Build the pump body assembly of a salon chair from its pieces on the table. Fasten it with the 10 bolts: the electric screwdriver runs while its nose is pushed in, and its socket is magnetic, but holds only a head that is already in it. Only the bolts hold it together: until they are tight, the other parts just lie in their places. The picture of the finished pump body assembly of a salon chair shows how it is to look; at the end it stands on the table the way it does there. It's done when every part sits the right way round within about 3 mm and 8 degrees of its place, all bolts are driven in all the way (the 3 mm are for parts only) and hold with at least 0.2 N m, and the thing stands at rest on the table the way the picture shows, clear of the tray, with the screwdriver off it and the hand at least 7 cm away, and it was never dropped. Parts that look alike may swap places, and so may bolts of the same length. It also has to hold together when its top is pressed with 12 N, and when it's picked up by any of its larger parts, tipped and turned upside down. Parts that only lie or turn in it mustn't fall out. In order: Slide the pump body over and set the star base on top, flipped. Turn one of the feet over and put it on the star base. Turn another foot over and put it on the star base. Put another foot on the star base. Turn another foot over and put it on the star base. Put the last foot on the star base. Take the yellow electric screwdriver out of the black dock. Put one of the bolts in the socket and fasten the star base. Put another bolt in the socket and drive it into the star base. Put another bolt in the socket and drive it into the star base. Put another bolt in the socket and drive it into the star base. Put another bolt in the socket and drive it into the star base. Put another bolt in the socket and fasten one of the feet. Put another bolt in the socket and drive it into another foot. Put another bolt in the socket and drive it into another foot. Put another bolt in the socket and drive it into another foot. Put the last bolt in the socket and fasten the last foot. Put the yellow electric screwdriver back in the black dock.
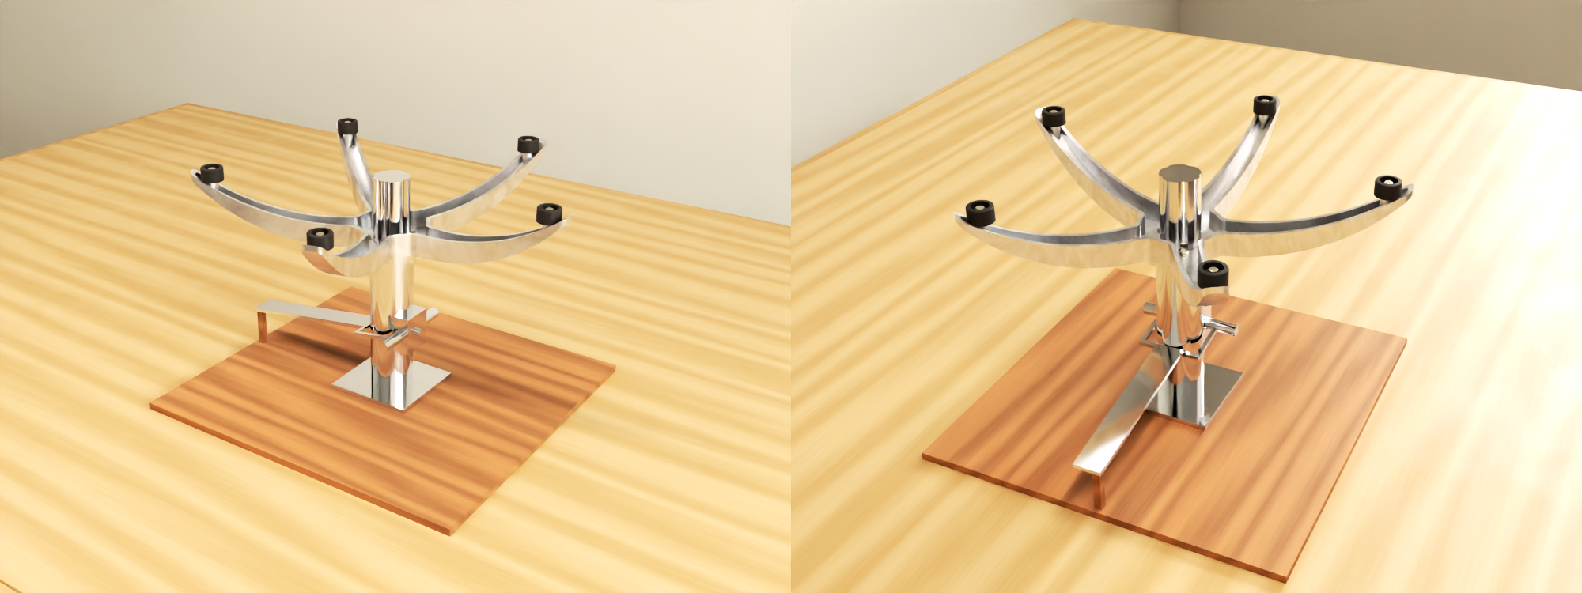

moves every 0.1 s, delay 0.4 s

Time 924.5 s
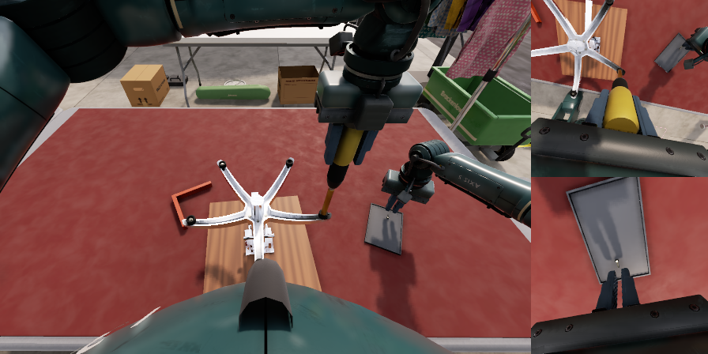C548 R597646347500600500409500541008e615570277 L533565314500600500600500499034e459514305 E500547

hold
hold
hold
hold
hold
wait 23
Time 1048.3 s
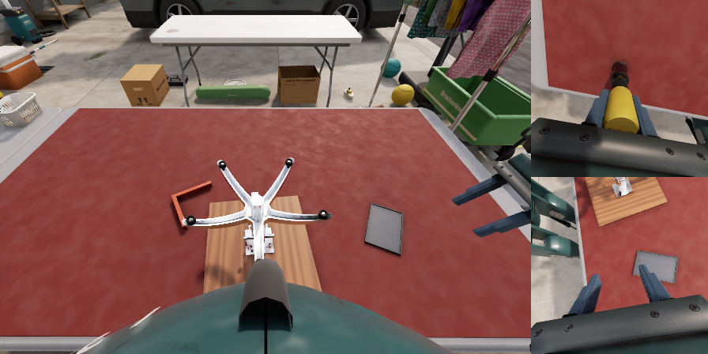C548 R599596308442582500501500600060e637537234 L327610296500600499600500498034e368541234 E500547

hold
hold
hold
L502501500500500499500
hold
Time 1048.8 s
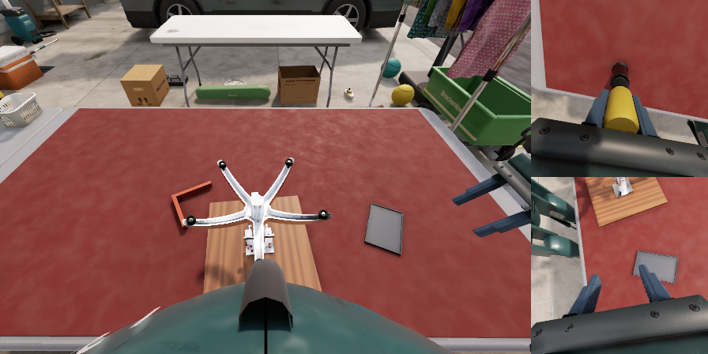C548 R599596308442582501501500600060e637537234 L327612296499600500600501498034e368541235 E500547

hold
hold
hold
L502502500500500499521
hold
hold
L500500500
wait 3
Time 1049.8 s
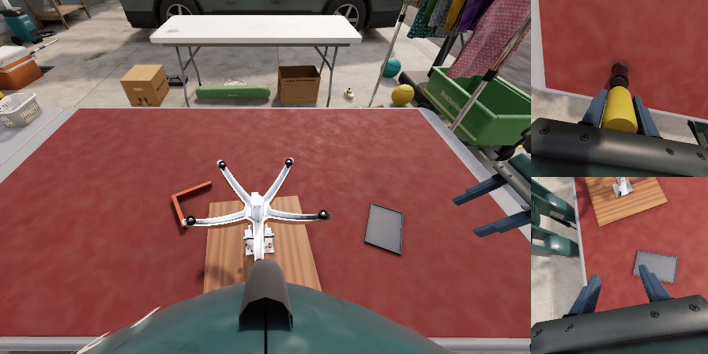C548 R599596308442582500501500600060e637537234 L327613296499600500600501498044e367541235 E500547

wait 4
L500498500
L500495500
L500489500
L499483500
L498474499
L497467499
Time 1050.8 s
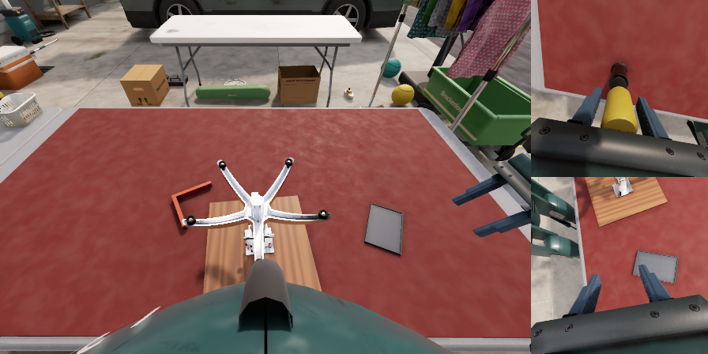C548 R599596308442582501501500600060e637537234 L327613296500600500600500498055e368541235 E500547

L497461499
L498459499
L499460499
L501465500
L501474501
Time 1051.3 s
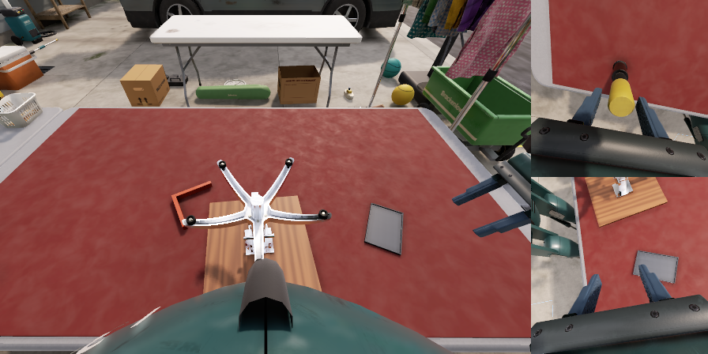C548 R599596308442582500501500600060e637537234 L326602296500600500600500498055e368540233 E500547

L501483502
L501491501
hold
hold
hold
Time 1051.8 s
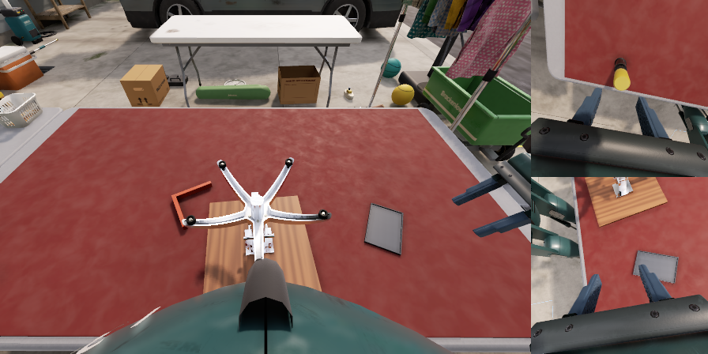C548 R599596308442582501501500600060e637537234 L326583296500600500600500498055e367539234 E500547

hold
hold
hold
hold
hold
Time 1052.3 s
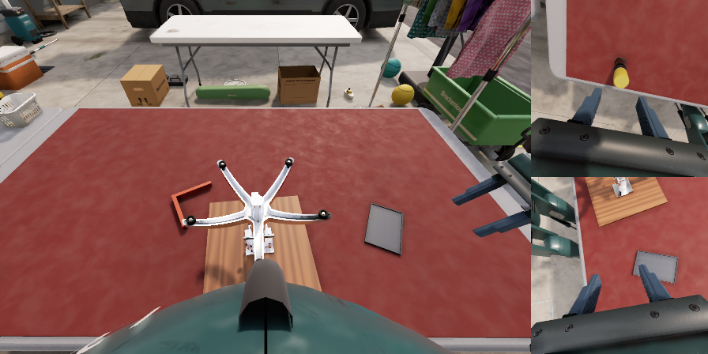C548 R599596308442582500501500600060e637537234 L326580296500600500600500498055e367539234 E500547

hold
hold
hold
hold
hold
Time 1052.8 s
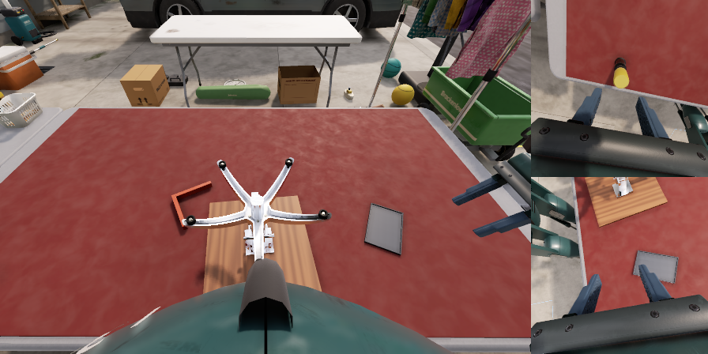C548 R599596308442582500501500600060e637537234 L326580296500600500600500498055e367539234 E500547

done
